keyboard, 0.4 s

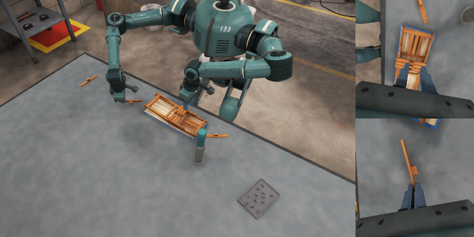R -282 906 896, -1 97 25, 3 25 -97, 4. L 47 801 760, -7 100 5, -57 0 -82, 26. Base. Camera 1704, 0 76 65, 100 0 0

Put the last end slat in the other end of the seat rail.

R> d26 r64 s23 k5 q6 l6 x4 L> a5 r84 s19 i9 q1 j12
